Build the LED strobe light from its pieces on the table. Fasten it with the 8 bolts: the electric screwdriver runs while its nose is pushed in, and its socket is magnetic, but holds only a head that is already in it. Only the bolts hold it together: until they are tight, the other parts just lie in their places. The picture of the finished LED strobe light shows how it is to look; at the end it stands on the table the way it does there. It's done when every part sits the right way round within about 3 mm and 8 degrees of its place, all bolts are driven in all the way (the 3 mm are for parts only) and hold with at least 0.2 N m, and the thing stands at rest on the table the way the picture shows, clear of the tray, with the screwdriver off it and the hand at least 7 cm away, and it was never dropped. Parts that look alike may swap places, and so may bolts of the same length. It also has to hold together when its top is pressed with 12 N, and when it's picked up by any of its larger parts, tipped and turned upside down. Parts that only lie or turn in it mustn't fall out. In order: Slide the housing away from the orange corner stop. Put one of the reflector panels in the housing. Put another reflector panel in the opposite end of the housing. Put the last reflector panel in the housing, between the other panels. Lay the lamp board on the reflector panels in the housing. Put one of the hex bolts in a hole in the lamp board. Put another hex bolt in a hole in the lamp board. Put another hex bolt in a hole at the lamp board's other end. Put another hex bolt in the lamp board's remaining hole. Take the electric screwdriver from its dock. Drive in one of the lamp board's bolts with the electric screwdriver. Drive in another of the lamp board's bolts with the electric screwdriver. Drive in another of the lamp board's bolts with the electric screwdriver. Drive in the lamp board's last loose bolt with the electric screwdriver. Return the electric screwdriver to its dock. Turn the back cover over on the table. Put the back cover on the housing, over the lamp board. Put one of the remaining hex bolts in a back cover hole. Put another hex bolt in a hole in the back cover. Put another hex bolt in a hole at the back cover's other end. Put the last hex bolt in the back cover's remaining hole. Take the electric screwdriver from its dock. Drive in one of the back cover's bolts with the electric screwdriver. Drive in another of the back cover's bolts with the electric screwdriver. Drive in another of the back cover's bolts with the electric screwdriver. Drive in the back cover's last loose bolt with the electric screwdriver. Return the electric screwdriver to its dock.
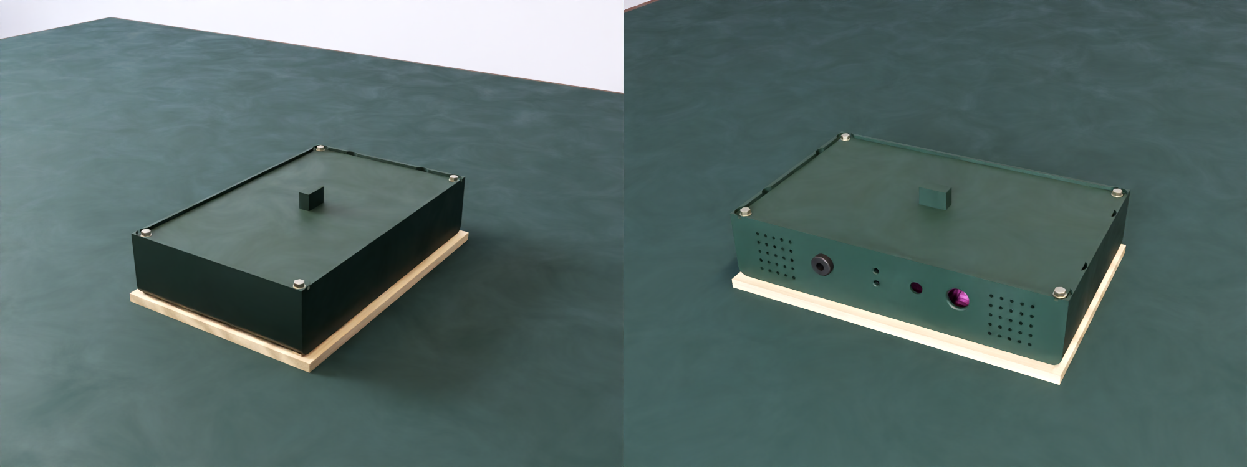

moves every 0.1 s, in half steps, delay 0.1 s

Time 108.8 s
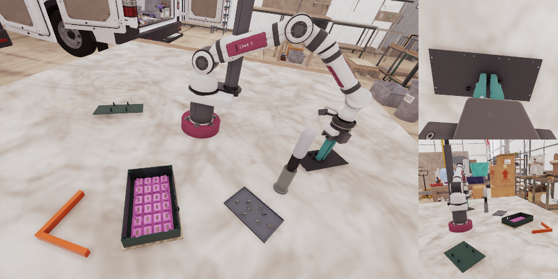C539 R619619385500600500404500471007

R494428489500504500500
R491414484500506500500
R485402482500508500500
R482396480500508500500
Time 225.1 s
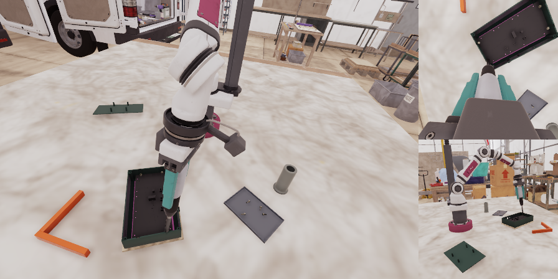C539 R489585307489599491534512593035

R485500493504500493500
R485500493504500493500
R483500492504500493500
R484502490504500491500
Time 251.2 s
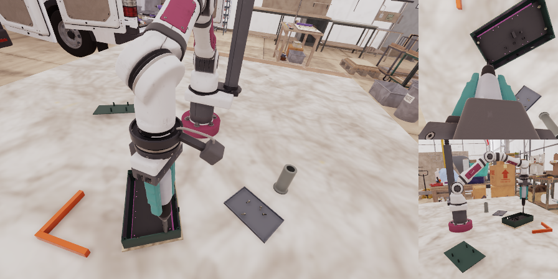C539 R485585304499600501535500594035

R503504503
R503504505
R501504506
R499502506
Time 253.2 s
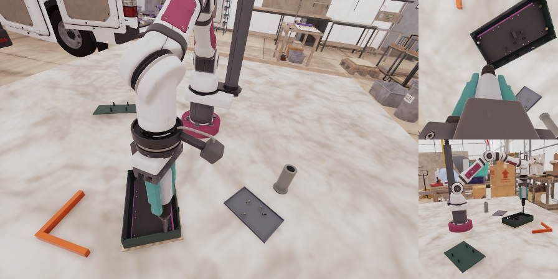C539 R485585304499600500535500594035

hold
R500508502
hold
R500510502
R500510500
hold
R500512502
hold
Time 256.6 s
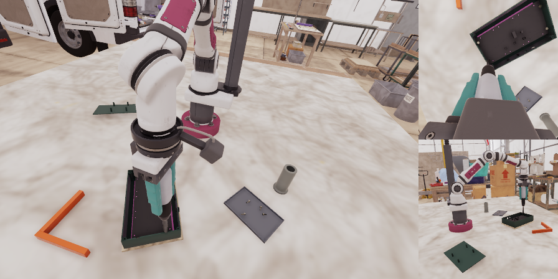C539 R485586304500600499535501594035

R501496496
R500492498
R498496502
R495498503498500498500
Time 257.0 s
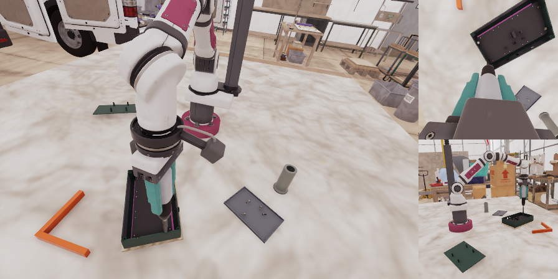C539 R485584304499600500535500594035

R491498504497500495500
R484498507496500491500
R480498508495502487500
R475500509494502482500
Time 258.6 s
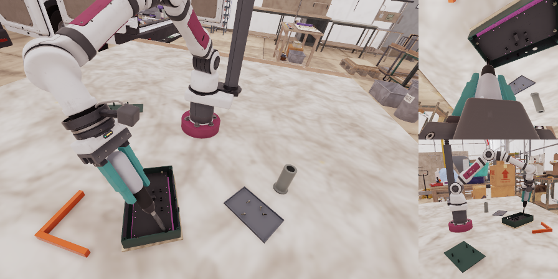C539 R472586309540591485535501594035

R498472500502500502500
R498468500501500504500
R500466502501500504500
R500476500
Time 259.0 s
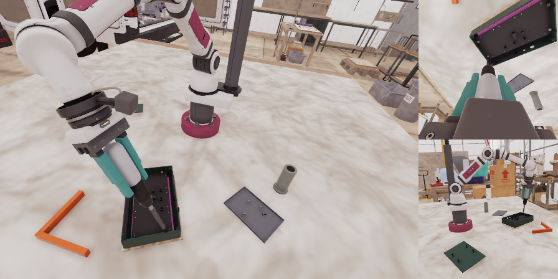C539 R471579310537592485535501594035

R500490500502500500500
hold
hold
hold
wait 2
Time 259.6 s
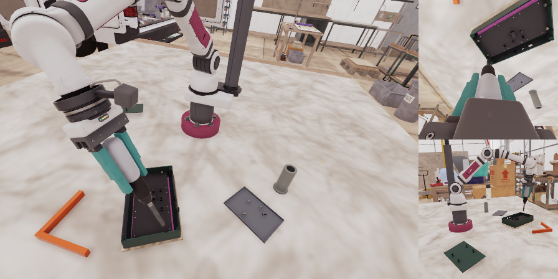C539 R471578310537592486535500594035

hold
R502498500
R509492498503500507500
R513486495503498513500
R518480494506498518500
R518480494506500518500
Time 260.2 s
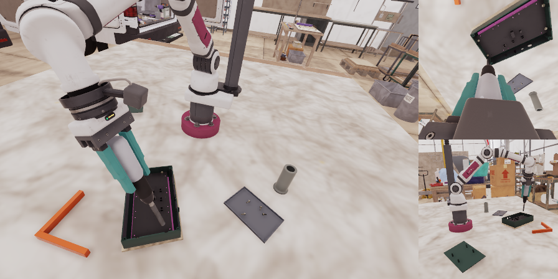C539 R473577309531594488534501594035

R513484495506502518500
R507488497505502513500
hold
hold
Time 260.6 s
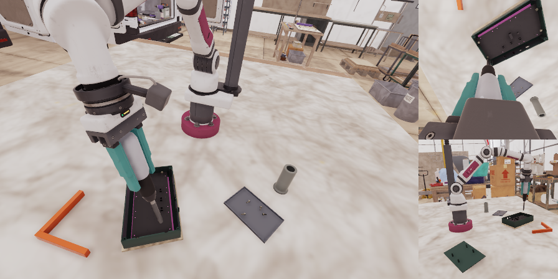C539 R476574308520598492535500594035

hold
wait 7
R502500500500500502500
R514502503501500506500
R526506504499498512500
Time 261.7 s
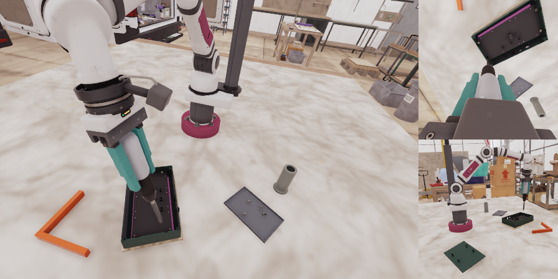C539 R476574308520598492535501594035

R536510504498498518500
R540514503499500524500
R540514503498502526500
R538516502496502526500
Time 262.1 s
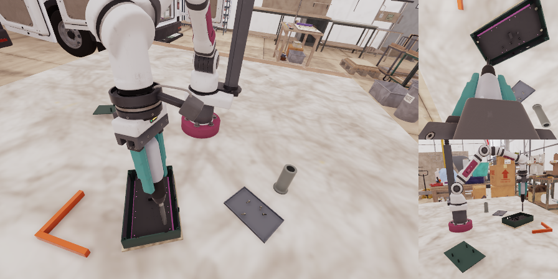C539 R482577309507599491534506594034

R533518499497502524500
R523520497496502520500
R511522496497500512500
R503520497499500504500
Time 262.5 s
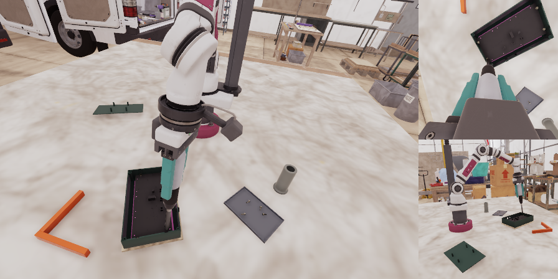C539 R489581309489599489534514593034

R499514496
R498508498
R500504500
R500502500
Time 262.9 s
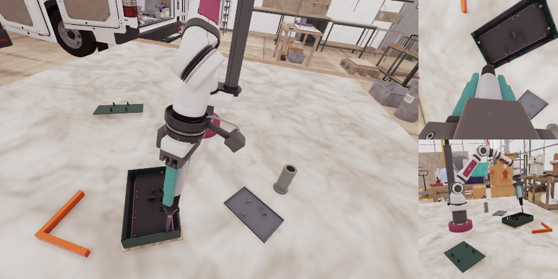C539 R489585308487599488533515593034

R498500498
R499500496502500500500
R499500496504500501500
R499500496
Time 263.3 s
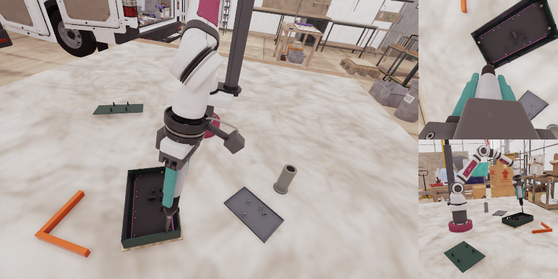C539 R489585308488599489534515593034

R497500495502502500500
R493500494502502500500
R489500494502500498500
R486500491503500495500
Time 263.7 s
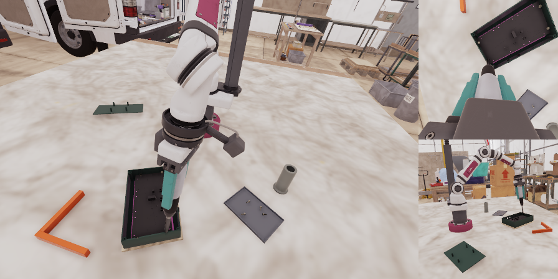C539 R489585307488599492534512593034

R482500490504500493500
R482500490504500493500
R484500490502500492500
R486502491502500492500
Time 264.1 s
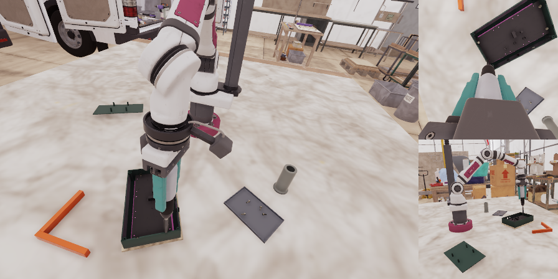C539 R486584305496600496535505594034

R486502491501500494500
R490502492501498494500
R499502494502498502500
R509504496500500510500
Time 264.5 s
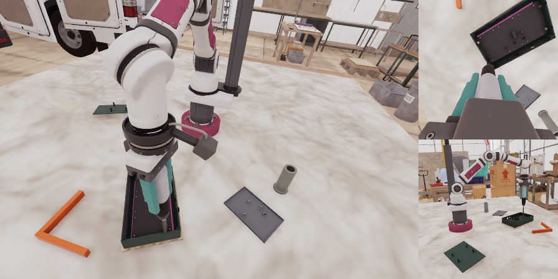C539 R484584304503600500535499594034

hold
hold
R498502500
hold
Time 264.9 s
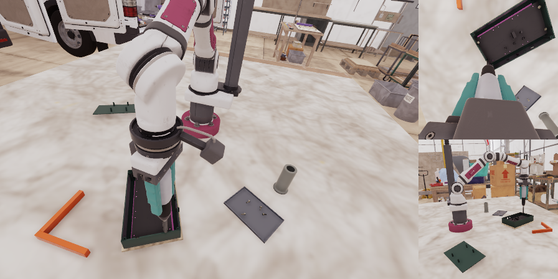C539 R485585304499600501535499594034

hold
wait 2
R500504500
R502506500
R502508498
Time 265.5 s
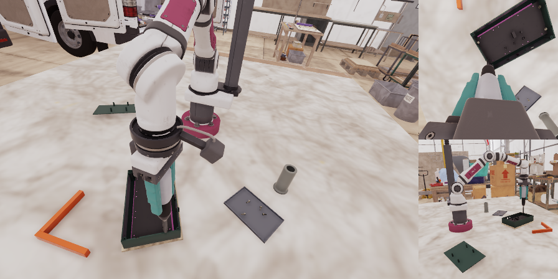C539 R485585304499600500535500594034

R500510498
hold
R500508500
R500508500
hold
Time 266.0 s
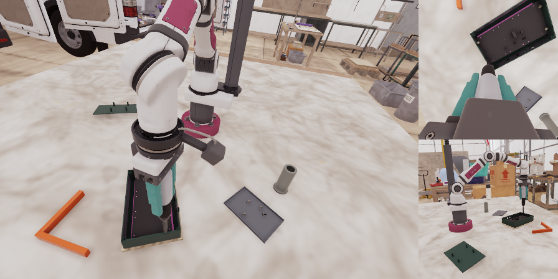C539 R485585304499600500535500594034

R500508500
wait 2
R500510500
hold
R498510502
hold
R500512502
hold
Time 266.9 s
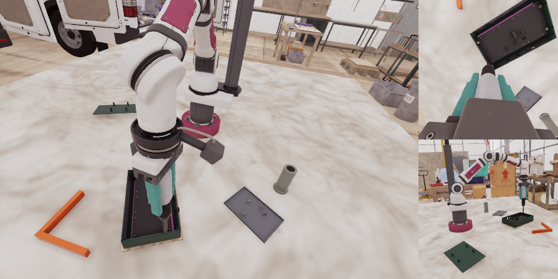C539 R485585304499600500535500594034

R500514502
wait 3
R500516502
hold
hold
R498518502
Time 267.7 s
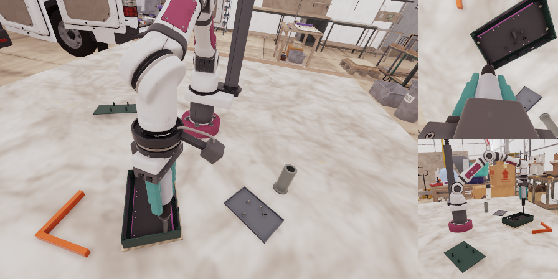C539 R485585304499600499535501594034

hold
R500518500
hold
hold
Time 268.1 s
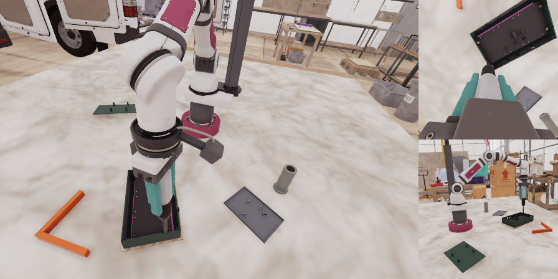C539 R485585304499600500535500594034

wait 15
R502510498
R507502495
R507500497
R506502501
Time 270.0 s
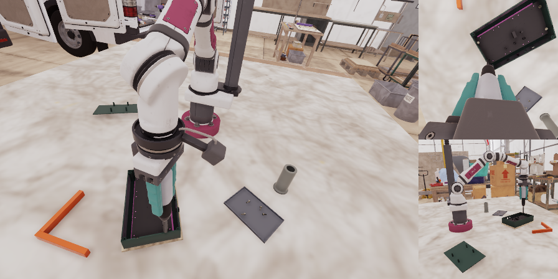C539 R486585304498600501535500594034

R503504505
R501504504
R499504506
R497504505
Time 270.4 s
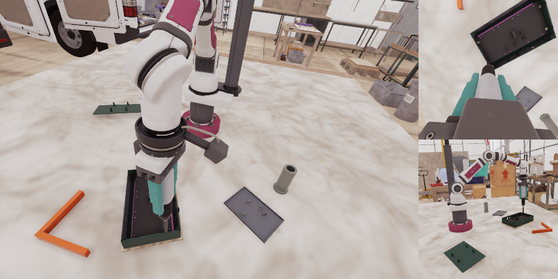C539 R486585304498600499535501594034

R495506503
R496506501
R496506499
R496504499
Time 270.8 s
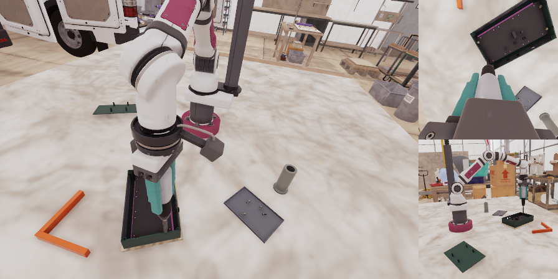C539 R485585304500600499534501594034

R497504497
R498504498
R503504497
hold
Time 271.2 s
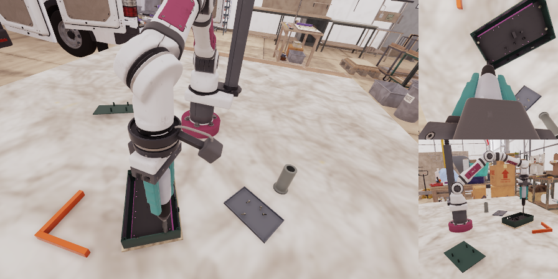C539 R485585304500600500535500594034

R504504499
R504506501
hold
R500506502
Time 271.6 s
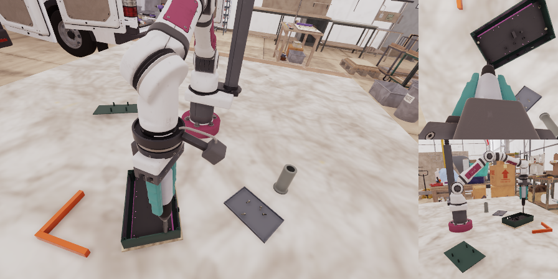C539 R486585304498600500535500594034

hold
R500508500
R500508500
R500508500
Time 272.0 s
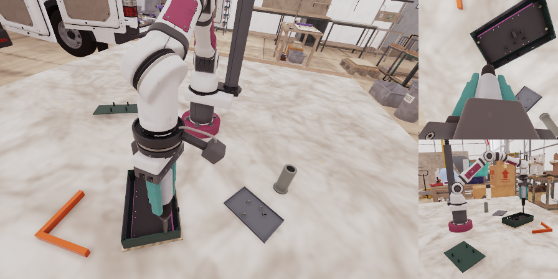C539 R486585304499600500535500594034

hold
R500508500
R500510502
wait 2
R500510500
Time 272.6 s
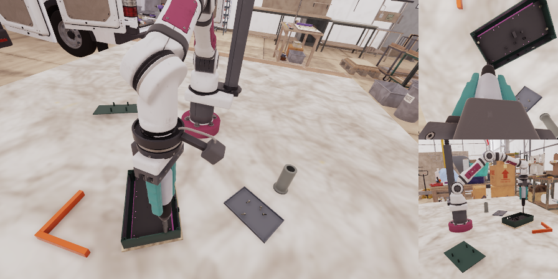C539 R485585304499600500534501594034

hold
R500512500
hold
R498512500
R498514502
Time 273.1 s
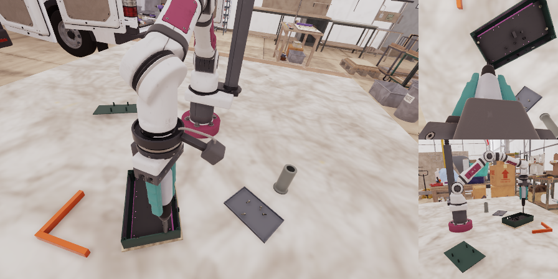C539 R485585304499600500535500594034

hold
R500514502
hold
R500516502
hold
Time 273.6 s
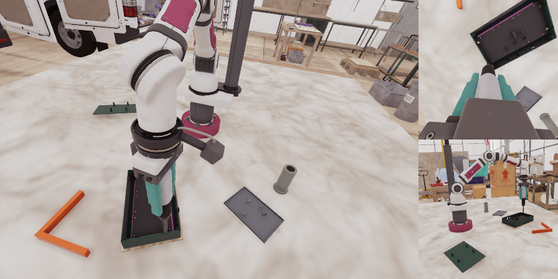C539 R485585304499600500535501594034

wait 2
R498518502
hold
R500518502
hold
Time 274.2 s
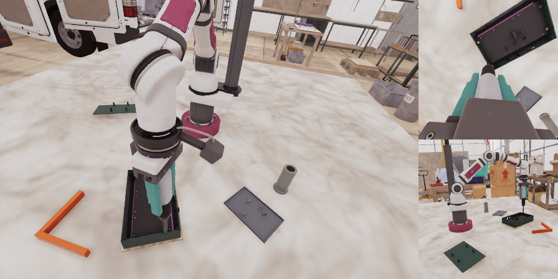C539 R485585304500600500535501594034

hold
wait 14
R500512502
R500500500
R500494500
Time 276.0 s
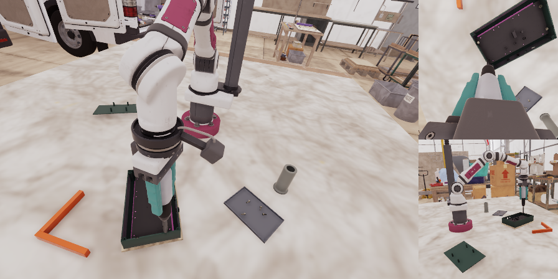C539 R485585304499600499535501594034

R500494500
R497498503
R493498505500500498500
R487498505499502494500
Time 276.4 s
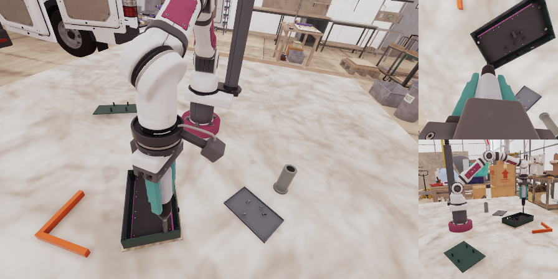C539 R485584304500600499534501594034

R482498506498502489500
R478500507495500485500
R475500509492500480500
R473500510491500477500
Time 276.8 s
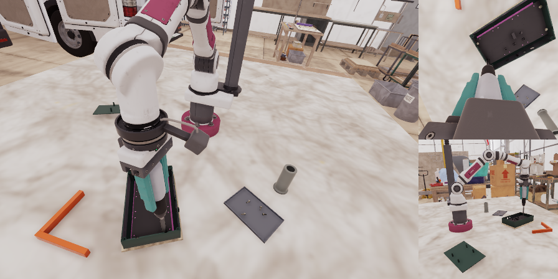C539 R482584305508600497535500594034

R472502508491500477500
R472502506491500477500
R474504508493500478500
R478504507492500480500
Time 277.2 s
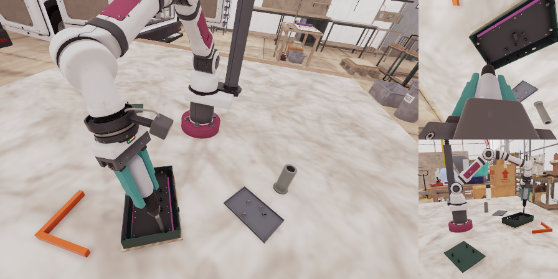C539 R476585307525597491535500594034

R482506508492500482500
R486504507493500484500
R489500504496500489500
R494496501
